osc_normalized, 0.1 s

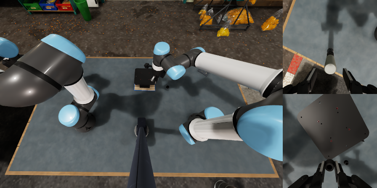R 336 -99 165, 0 -1 -100, 83 -56 0, 23. L 334 713 254, 1 0 -100, -88 -47 -1, 63. Camera -99 1 842, 43 0 -90, 1 -100 0

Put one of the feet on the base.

[0.002, 0.014, -0.040, 0.000, 0.000, 0.000, 0.97, 0.000, 0.000, 0.000, 0.000, 0.000, 0.000, -0.47]
